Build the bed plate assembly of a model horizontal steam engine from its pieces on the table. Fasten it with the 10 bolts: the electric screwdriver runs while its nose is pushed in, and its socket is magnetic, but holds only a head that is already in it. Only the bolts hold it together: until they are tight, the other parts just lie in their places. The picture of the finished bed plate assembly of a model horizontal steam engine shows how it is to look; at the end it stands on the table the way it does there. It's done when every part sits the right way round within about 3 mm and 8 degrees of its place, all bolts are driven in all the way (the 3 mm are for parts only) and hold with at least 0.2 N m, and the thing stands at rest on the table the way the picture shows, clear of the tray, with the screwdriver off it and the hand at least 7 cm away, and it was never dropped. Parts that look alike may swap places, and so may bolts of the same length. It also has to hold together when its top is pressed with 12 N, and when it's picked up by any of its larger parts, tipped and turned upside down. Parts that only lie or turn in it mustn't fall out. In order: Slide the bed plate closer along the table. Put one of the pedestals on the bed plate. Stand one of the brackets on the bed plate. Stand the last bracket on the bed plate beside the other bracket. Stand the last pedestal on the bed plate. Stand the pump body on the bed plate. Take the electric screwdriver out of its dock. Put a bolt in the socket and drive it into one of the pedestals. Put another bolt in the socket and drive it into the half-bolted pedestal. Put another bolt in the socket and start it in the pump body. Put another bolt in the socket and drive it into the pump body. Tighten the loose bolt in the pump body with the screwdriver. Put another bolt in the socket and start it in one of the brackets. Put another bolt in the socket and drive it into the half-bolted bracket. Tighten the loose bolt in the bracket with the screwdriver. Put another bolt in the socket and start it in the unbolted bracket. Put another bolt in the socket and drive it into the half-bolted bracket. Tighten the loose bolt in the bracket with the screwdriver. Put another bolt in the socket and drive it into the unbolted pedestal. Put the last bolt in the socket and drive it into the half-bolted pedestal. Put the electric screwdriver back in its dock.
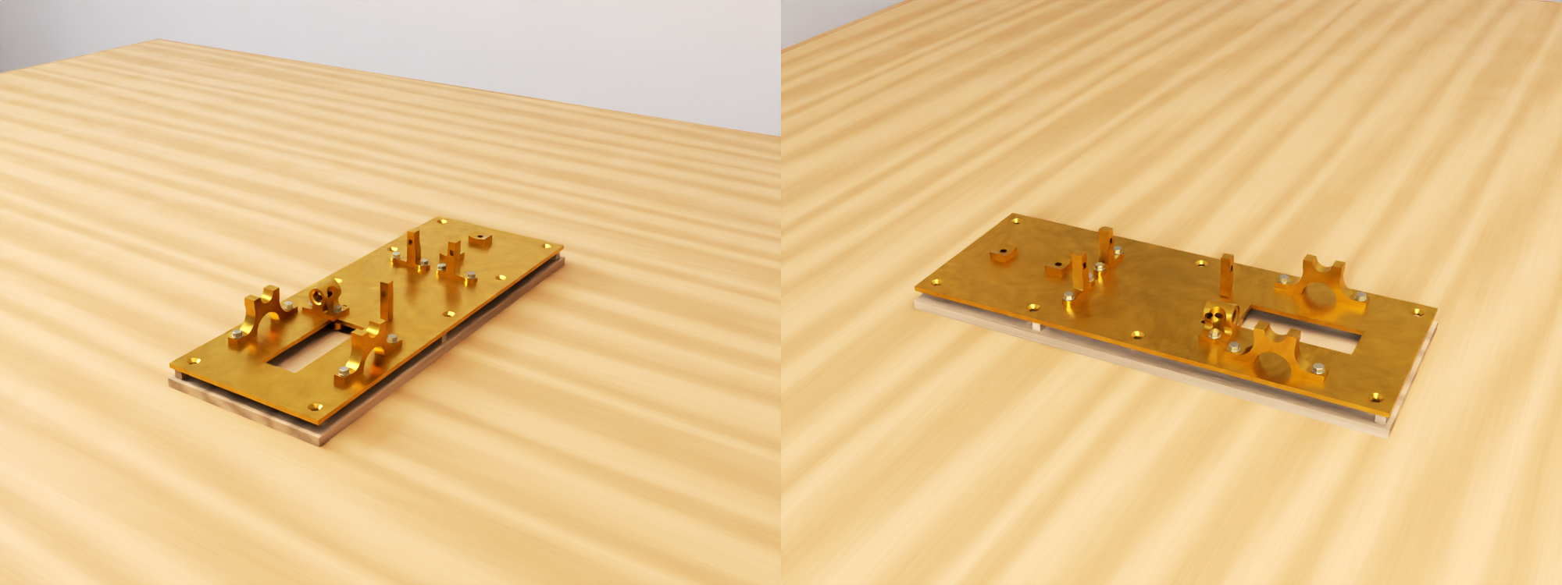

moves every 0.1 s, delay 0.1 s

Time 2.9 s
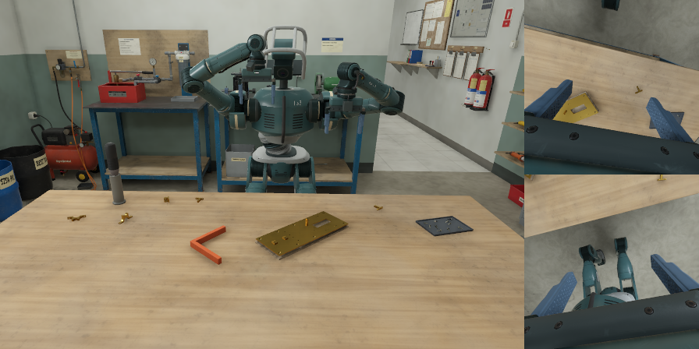C521 R495559589500600499400500504110e429538607 L573581563501600499600499498110e629559601

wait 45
R500499500 L500499500
R500493500e500493500 L500493500e500493500
R500485500e500485500 L500485500e500485500
R500478500e500478500 L500478500e500478500
R500475500e500474500 L500475500e500474500
R500473500e499471499 L500473500e501472500
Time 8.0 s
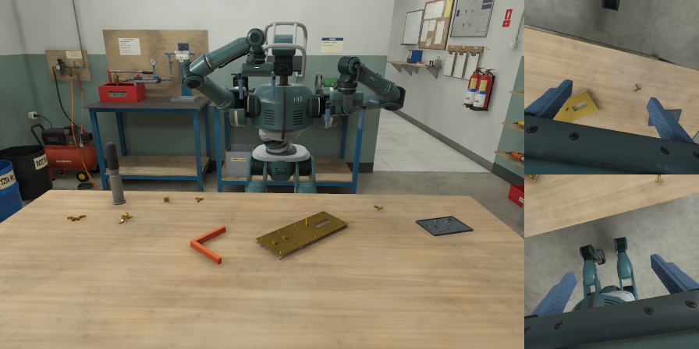C521 R495553589500600499400500504110e429532607 L573575563501600499600499498110e629553601

R500474500e499472499 L500474500e501473499
R500477500e498475498 L500477500e501477499
R500484500e498482497 L500484500e501483499
R500493500 L500493500
hold
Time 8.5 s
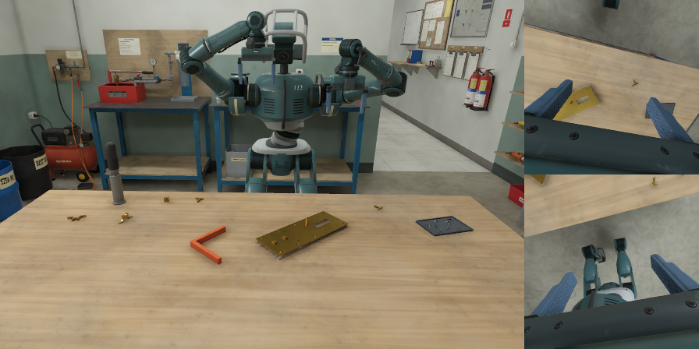C521 R495539589500600498400500504110e429519607 L573561563501600499600499498110e629540601

hold
hold
hold
hold
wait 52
B508500500
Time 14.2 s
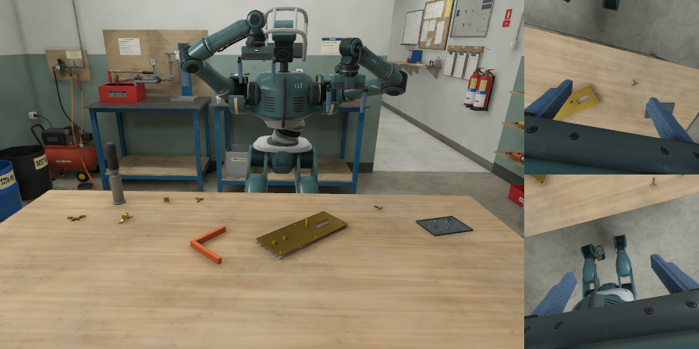C521 R495539589500600499400500504110e429519607 L573561563501600499600499498110e629540601

B523500500
B539500500
B547500500
B547500500
B538500500
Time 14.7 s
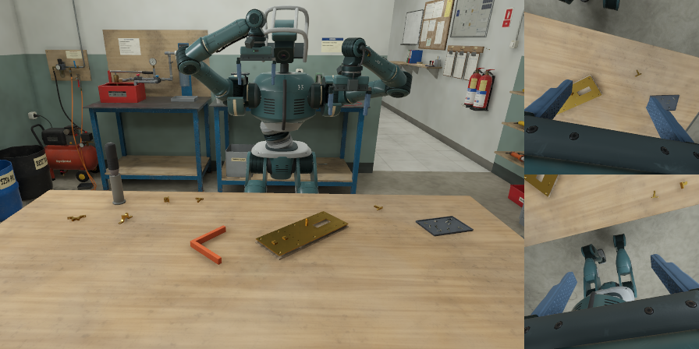C521 R494540571500600499400500504110e429519587 L573561545501600499600499498110e628540581

B522500500
hold
hold
hold
hold
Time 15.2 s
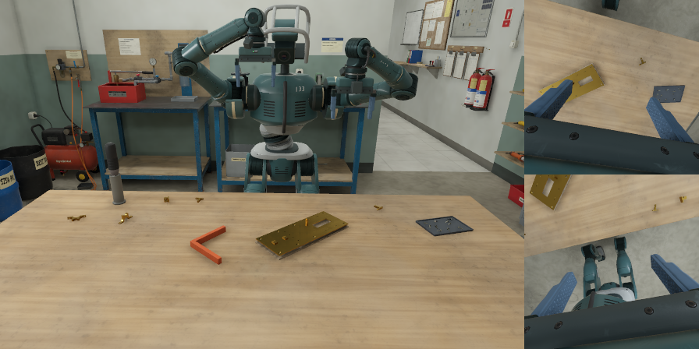C521 R494539563500600499400500504110e429519581 L572561537501600499600499498110e628540576

hold
hold
hold
hold
hold
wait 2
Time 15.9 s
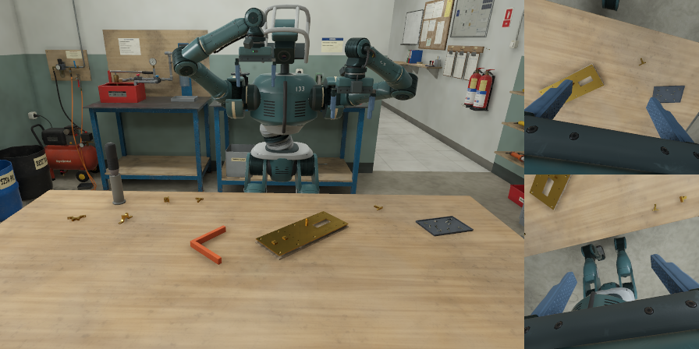C521 R494539563500600499400500504110e429519581 L572561537501600499600499498110e628540576

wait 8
R494505500500501500500e493500505
R487512501e484500512
R478520500500502500500e475501519
R470526498500503500500e470502525
R464530498500504500500e467511525
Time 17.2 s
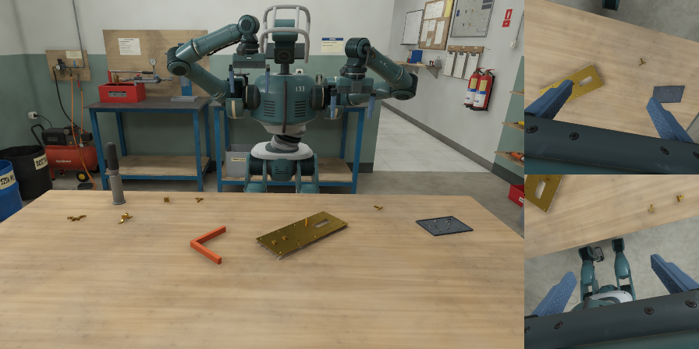C521 R485548563500600499400500508110e418520589 L572561537501600499600499498110e628540576

R462533499500504500500
R460533499500504500500
R459532498500505500500
R458532500500505500500e472527526
R459532502500504500500
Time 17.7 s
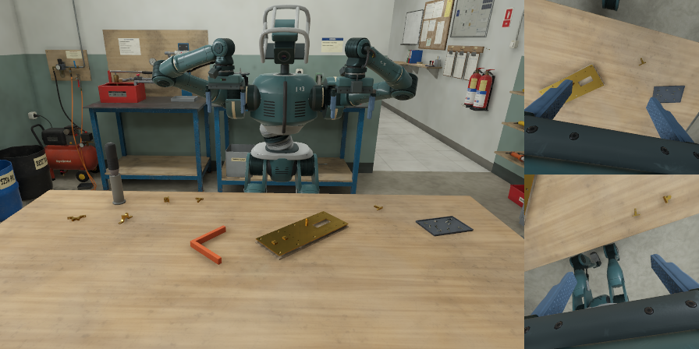C521 R463566562501600499401501516110e401534602 L572561537501600499600499498110e628540576

R465528502500503501500
R472525501500503501500
R479518500500503500500
R485513500
R492507500
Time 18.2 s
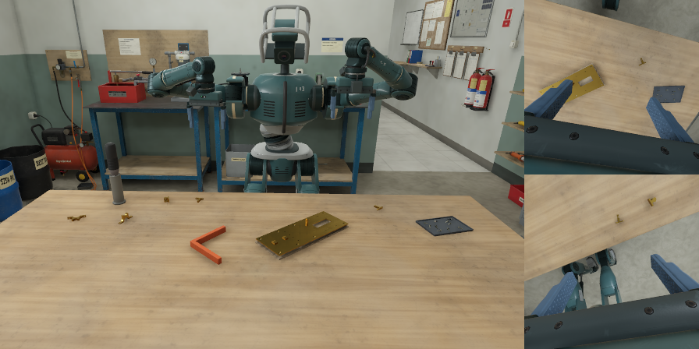C521 R448578563501600498402501521110e393545612 L572561537501600499600499498110e628540576

R497502500
hold
R500500500
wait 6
L499501499
L497503497499500502500
L494506493498501503500
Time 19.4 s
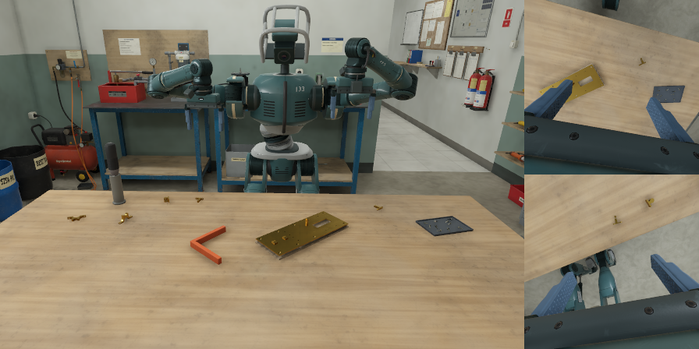C521 R447579563500600498402501521110e393545613 L572562537501600498600499498110e628540576

L491508490497501504500
L487509488496501506500
L484512486495501507500
L482514482494502508500e497516494
Re500498500 L479515480493502510500
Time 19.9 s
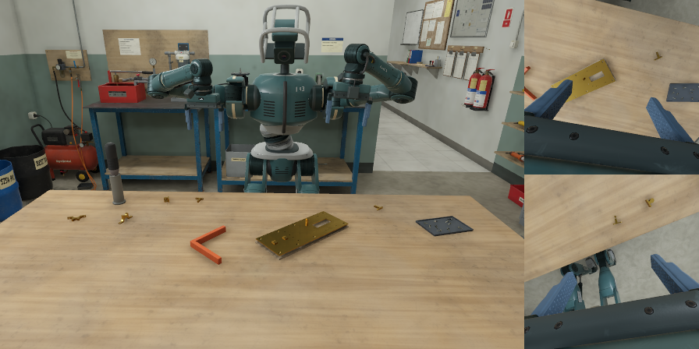C521 R447579563500600498402501521110e393546613 L565567530490599491599509495110e627545573

L477516477492502511500e498520494
L475517476491502512500
L473518474490502513500e497526495
L472516473488502514500
L472516472487502515500e497530497
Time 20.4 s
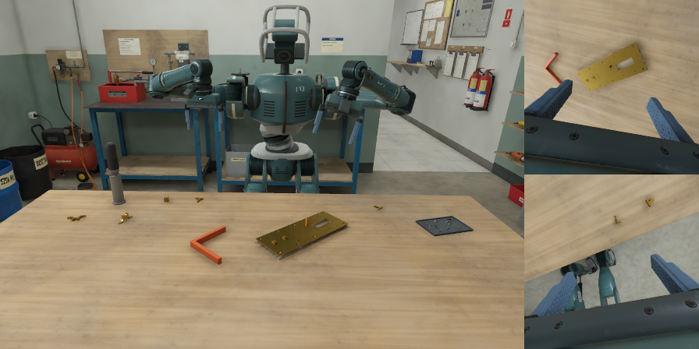C521 R447579563500600498402501521110e393546613 L552576517468592476595530488110e625557570

Re500496500 L472514471486502516500
L473513471485501517500e496534500
L475509472484500518500
L477511473483500518500e495541505
L481507473481499517500
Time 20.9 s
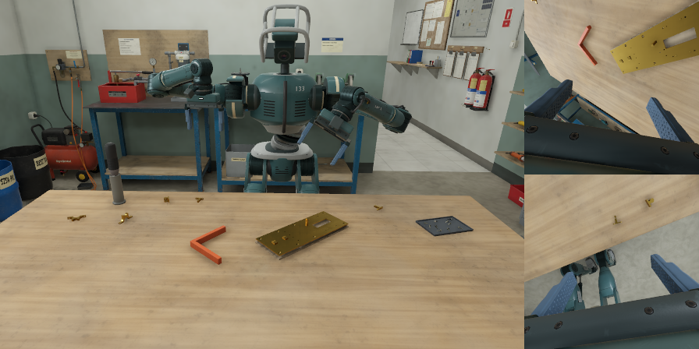C521 R447579563500600498402501521110e393544613 L537583502442568455581552474110e623576571

L486505476479498517500e496541511
L491502479478497517500
L497501481477496515500e495539516
L502498484473495511500
L503494487468495506500
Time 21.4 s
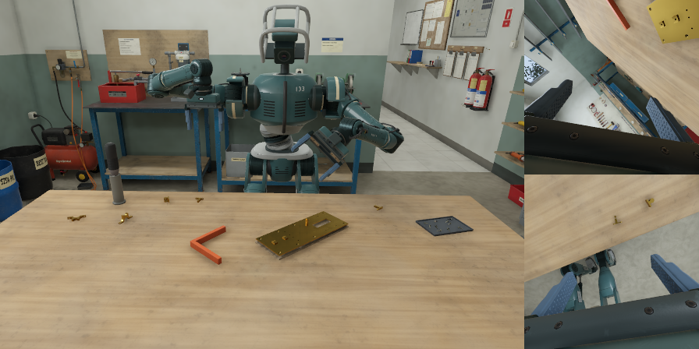C521 R447579563500600498402501521110e393545613 L532585490430525433566559454110e621596578

L501486490461496498500
L496478494453496490500
L487473501448497482500
L476471509445498475500
L466471517443498471500
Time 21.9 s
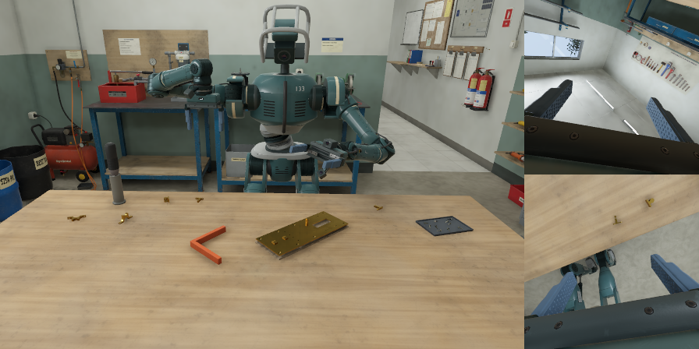C521 R447579563500600498402501521110e393545613 L530576487433480428572505431110e616604580

L460477525442499470500
L456485531441501469500
L454495534441503469500
L456507537441506470500
L460518537442508471500
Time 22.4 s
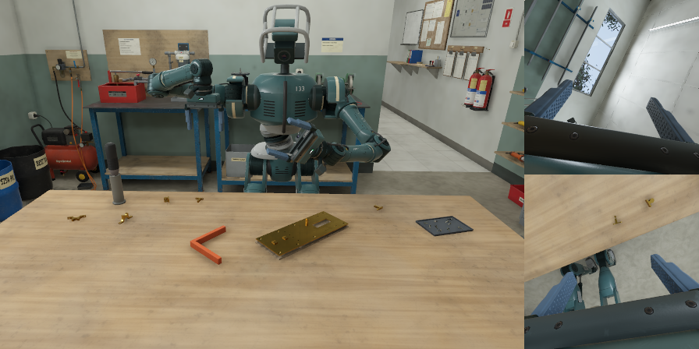C521 R447579563500600498402501521110e393545613 L505567503411464472539408494110e607596570

L466528536443511472500
L474538532446514473500
L483545526448516474500
L492548520451518474500e487481489
L502550513455520474500
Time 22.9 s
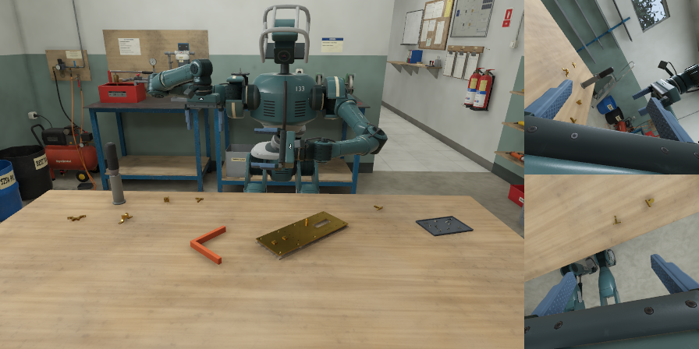C521 R447579563500600498402501521110e393544613 L491587520402509515507440580110e600585562

L511550506459521474500
L519547498463522474500e489480492
L525541493467522475500
L531536488471522475500
L534529485475521476500e490484495
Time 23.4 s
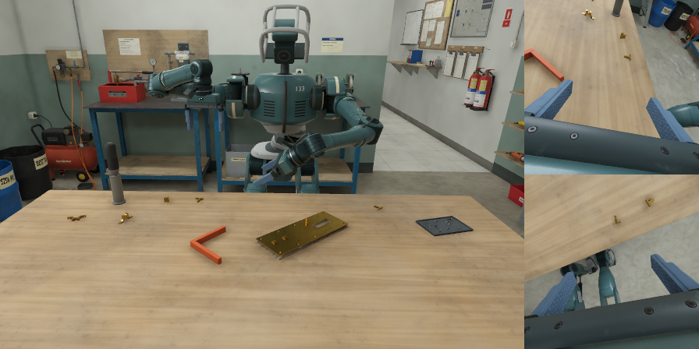C521 R447579563500600498402501521110e393545613 L500612520430568523531500595110e594574558

L536522483479519476500
L537516482482517477500e492486497
L536509481485516479500
L534506482488514481500
L530502484490512482500e494491498
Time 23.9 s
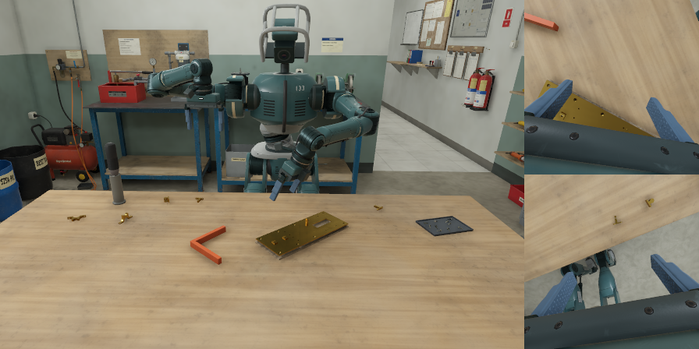C521 R447579563500600498402501521110e393544613 L520621510472595511565511575110e590566556

L526499486492510484500
L523497488494507487500
L518495490495505490500
L514497493497504492500
L509499496498503495500
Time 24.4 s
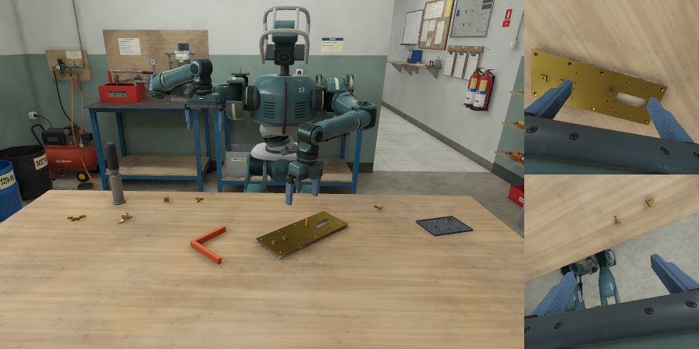C521 R447579563500600498402501521110e393545613 L533620503498600500577501563110e588562556

L504499498499502497500
hold
hold
hold
hold
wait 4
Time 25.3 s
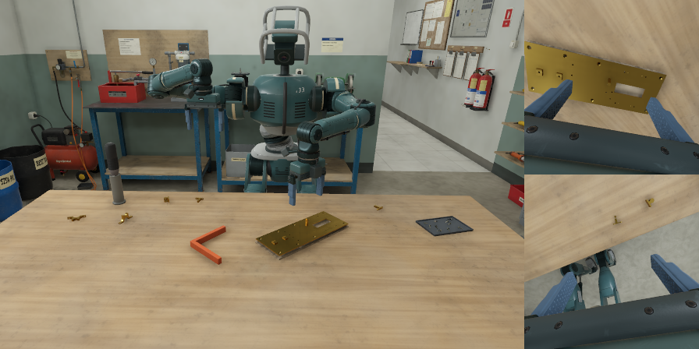C521 R447579563500600498402501521110e393545613 L534620502502600499579499562110e587561556

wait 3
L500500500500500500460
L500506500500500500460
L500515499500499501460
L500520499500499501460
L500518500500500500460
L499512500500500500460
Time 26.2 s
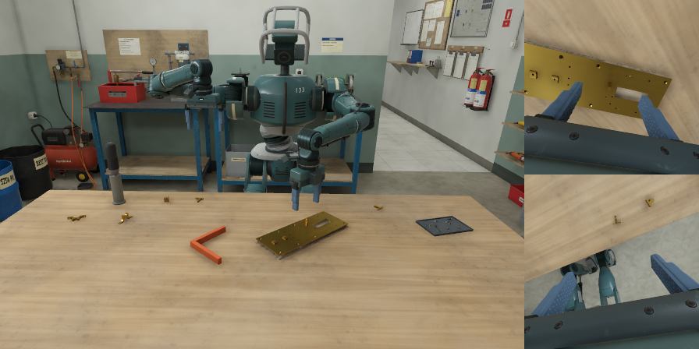C521 R447579563500600498402501521110e393545613 L534626502501600499578499562079e587564556

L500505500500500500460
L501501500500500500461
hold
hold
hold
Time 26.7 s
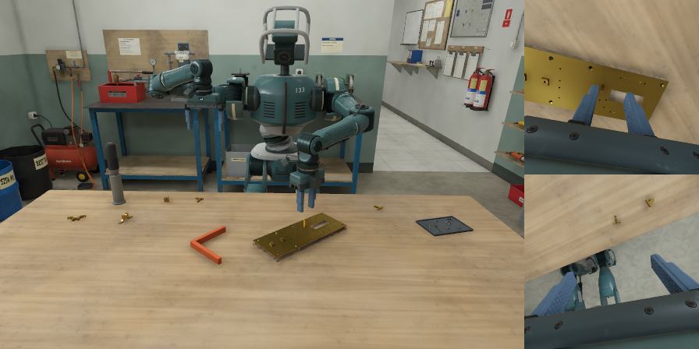C521 R447579563500600498402501521110e393545613 L534628502501600499578499562029e587566556

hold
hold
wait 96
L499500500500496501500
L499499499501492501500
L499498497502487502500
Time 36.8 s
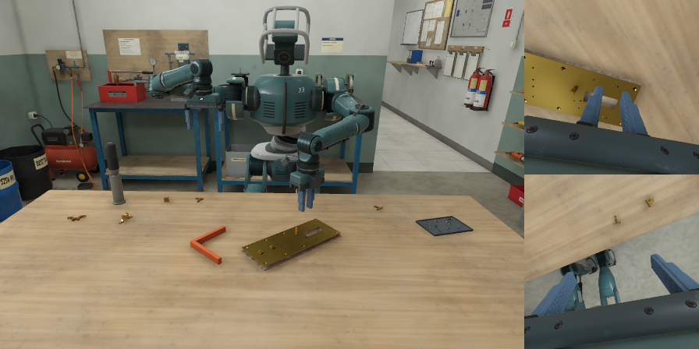C521 R447579563500600498402501521110e393545613 L534628502500600500575500567026e587566556

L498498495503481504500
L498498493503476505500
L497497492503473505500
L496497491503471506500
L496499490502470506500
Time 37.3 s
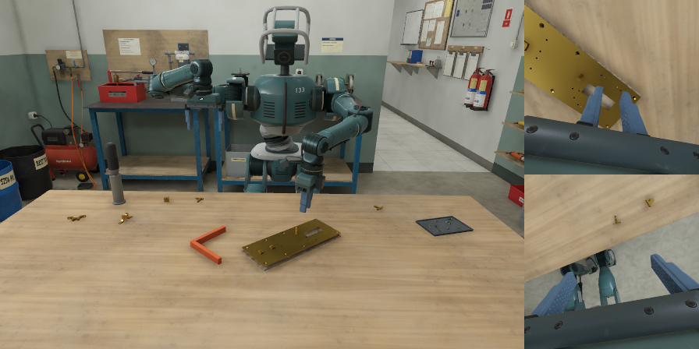C521 R447579563500600498402501521110e393545613 L533627498490599504537500593026e585567556

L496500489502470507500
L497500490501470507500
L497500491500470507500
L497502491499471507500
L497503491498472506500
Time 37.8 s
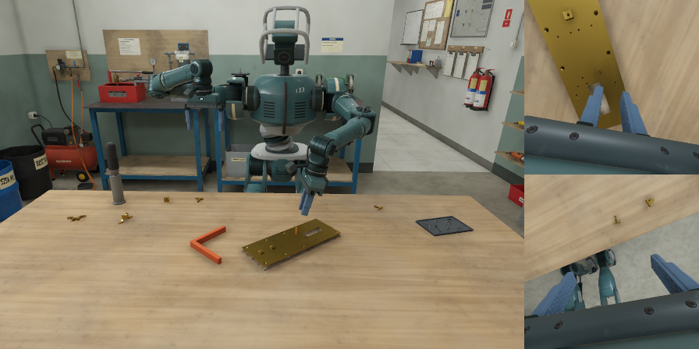C521 R447579563500600498402501521110e393545613 L531627493477597495480500598026e589569556

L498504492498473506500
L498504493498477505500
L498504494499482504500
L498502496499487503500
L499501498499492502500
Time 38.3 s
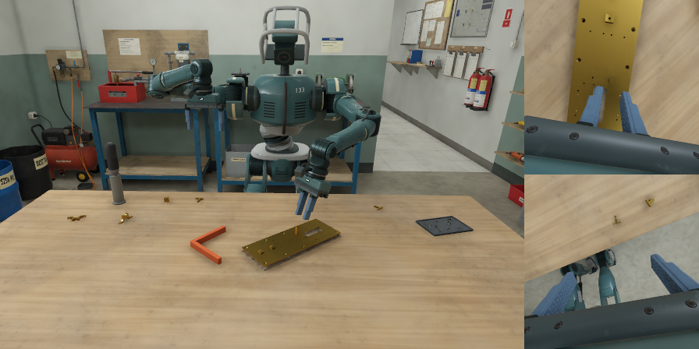C521 R447579563500600498402501521110e393545613 L530629490473595483444499583026e593570557

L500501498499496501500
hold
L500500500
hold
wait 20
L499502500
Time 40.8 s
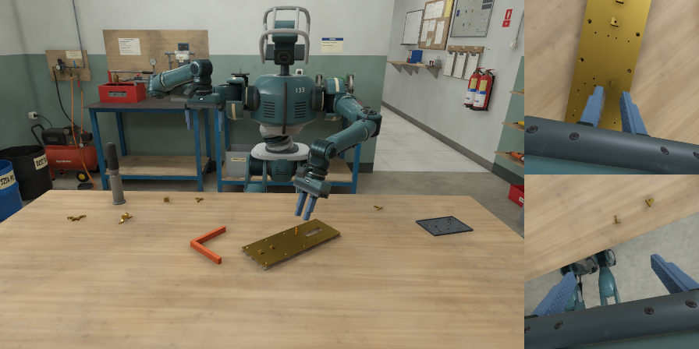C521 R447579563500600498402501521110e393545613 L530629489472594481441499581026e594571557

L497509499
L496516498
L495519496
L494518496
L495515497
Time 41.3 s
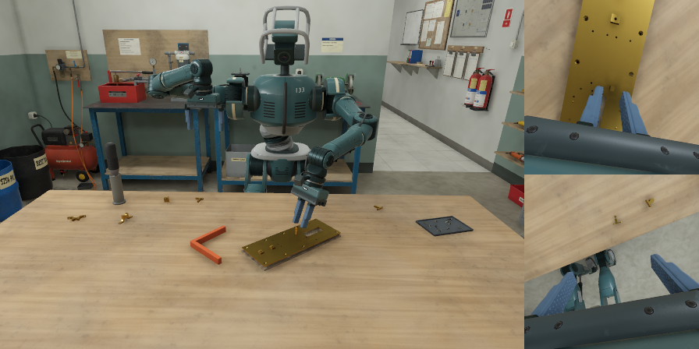C521 R447579563500600498402501521110e393545613 L528637488472594481441499581026e589575557

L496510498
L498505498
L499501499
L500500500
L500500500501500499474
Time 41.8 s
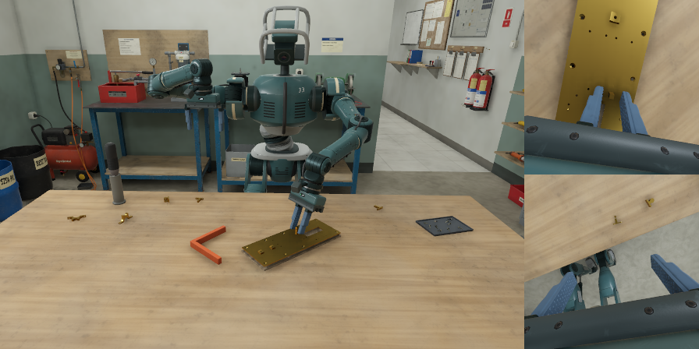C521 R447579563500600498402501521110e393545613 L526640487472594481441499581026e587576557

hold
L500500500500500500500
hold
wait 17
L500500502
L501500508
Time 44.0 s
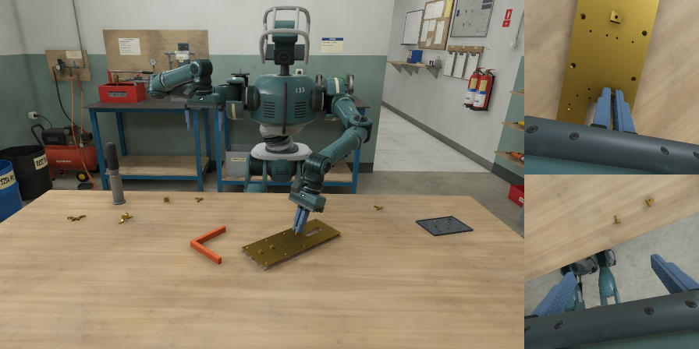C521 R447579563500600498402501521110e393545613 L527640487473595481441499581006e586576557

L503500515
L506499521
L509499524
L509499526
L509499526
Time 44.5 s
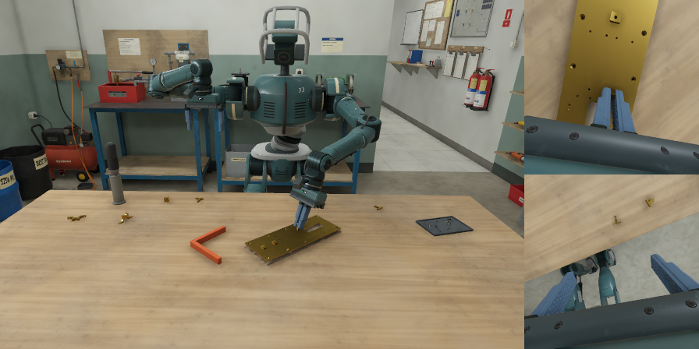C521 R447579563500600498402501521110e393545613 L529640496473594481441499581006e599575559

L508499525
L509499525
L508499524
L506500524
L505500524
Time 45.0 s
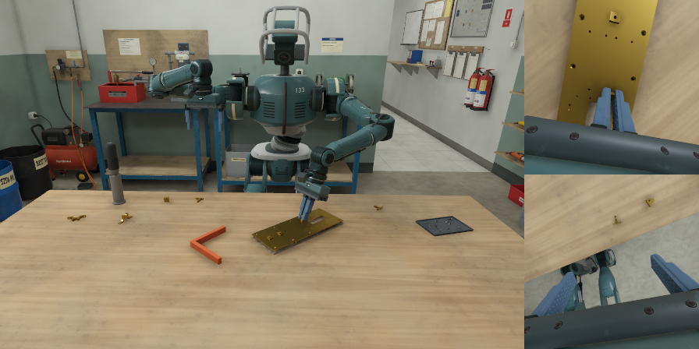C521 R447579563500600498402501521110e393545613 L534640509473594481441499581006e610574563

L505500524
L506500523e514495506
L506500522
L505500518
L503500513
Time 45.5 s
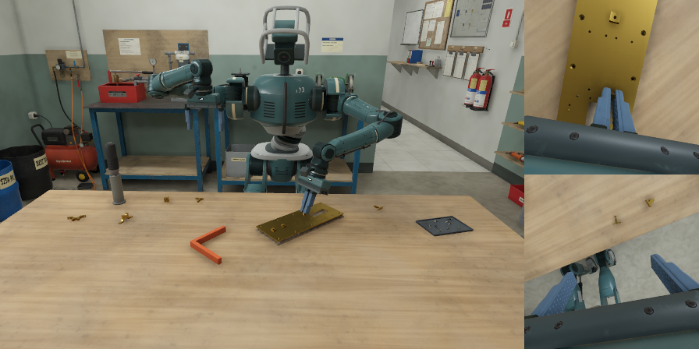C521 R447579563500600498402501521110e393545613 L537640521473594481441499581006e617573566

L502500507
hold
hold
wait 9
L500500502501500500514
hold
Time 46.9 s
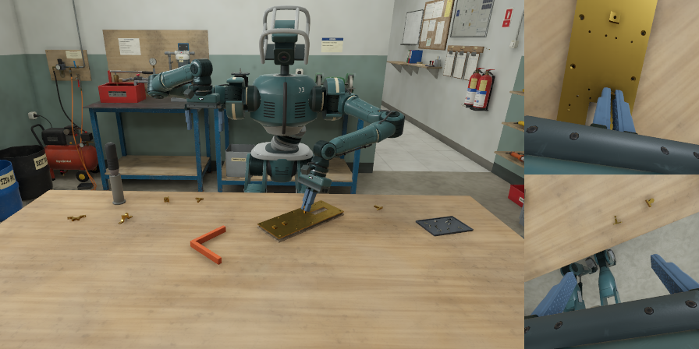C521 R447579563500600498402501521110e393545613 L537640523473594481441499581006e618573567

hold
hold
L501496500
L503490502
L505484503
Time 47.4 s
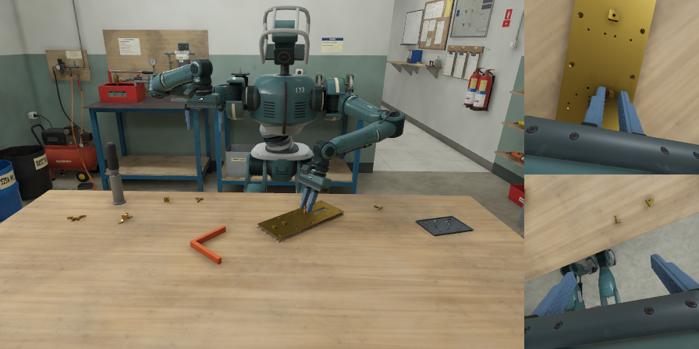C521 R447579563500600498402501521110e393545613 L538639524473594482441498581020e619572567

L506480504
L505481505
L504486504
L502492502
hold
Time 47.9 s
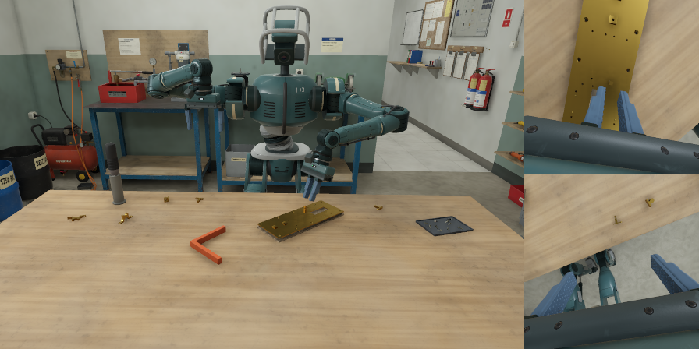C521 R447579563500600498402501521110e393545613 L540630526473594481441499581020e622568569

L500499500
hold
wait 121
R498501498500502500495 L502500501500500499500
R493506494499506501500 L509497505
R487512488498512501487 L518494510501500498500
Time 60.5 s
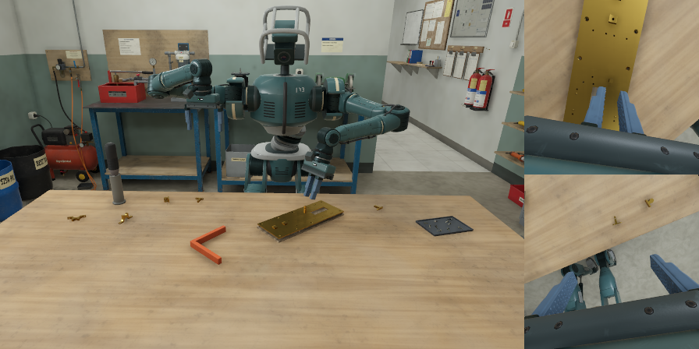C521 R446580562500600498403500525105e393546613 L542629527473595482441499581020e624568569

R480517483498517501500 L526492514503500496500
R473521478497522501486 L532490517504500495500
R468526473496527502500 L538489520504500494500
R466529470496529503482 L541488523504500494500e526487524
R465530470497530503500 L542489526505500494500
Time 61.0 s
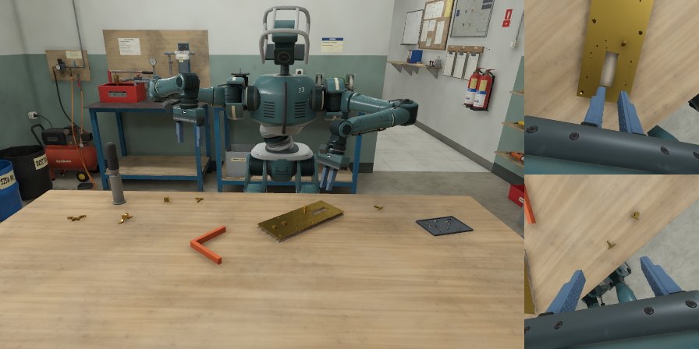C521 R430593548495600494423500564073e392551614 L560623537482598487441500580020e636563580

R465530470497531503483 L542490527505500494500
R466529468497531504500 L541489527505500494500
R467529466497530505485 L540488526505500493500
R468529467497530505500e509499477 L539489526505500493500
R467530469498531505490 L538490525505500494500
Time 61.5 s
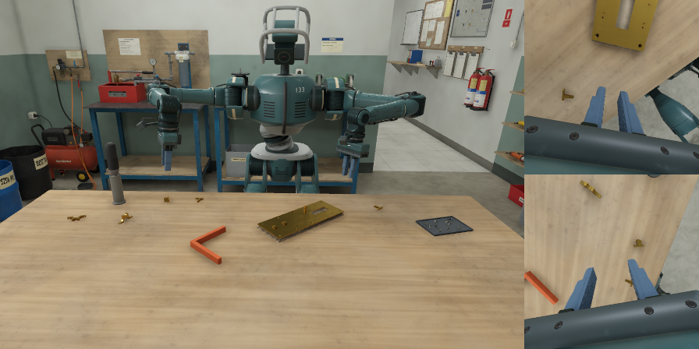C521 R410609531484599496472500596045e395552606 L583617551494600496441500580020e648559597

R467530470498530505500 L533492522505500495500
R467531470499530505500 L527493517504500496500
R467529471500529505500 L519496512502500497500
R470526474500527504500 L512498508501500498500
R474522477500523504500 L506499503501500499500
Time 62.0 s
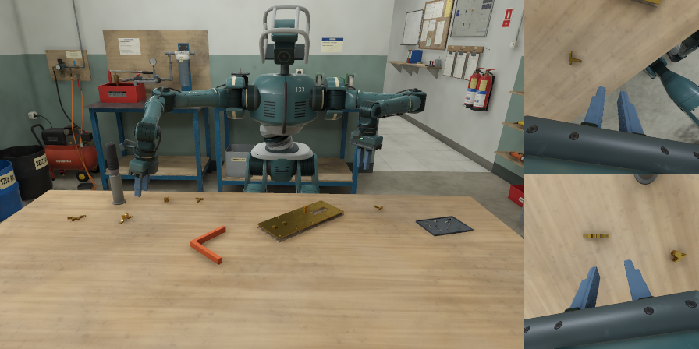C521 R392625517477597507527499596038e405557587 L596613560500600501441499580020e654559608

R480519481500518503500 L502500501
R488516489499510502500
R495512496499504501500
R498507498
hold
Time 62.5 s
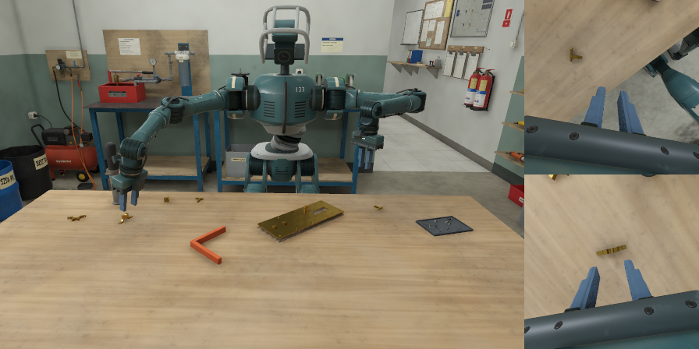C521 R385633512476596512545500590038e414563578 L596613560500600501441499580020e654559609

R501500499
hold
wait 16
R499501501
R495505504
R490510507500499500500
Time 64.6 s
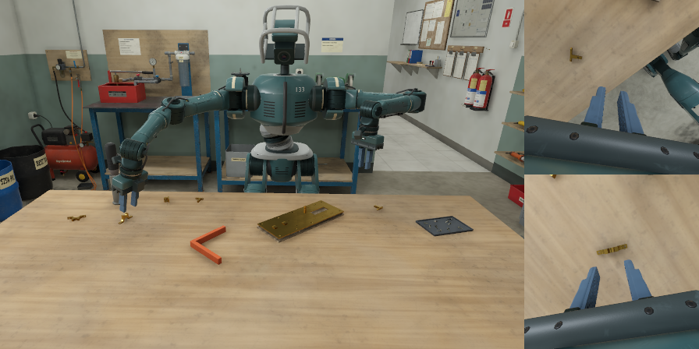C521 R385633512475596512544501590038e414564579 L596613560500600501441499580020e654559609

R489514507
R490516506500499500500
R493515503
R496512502
R499508500
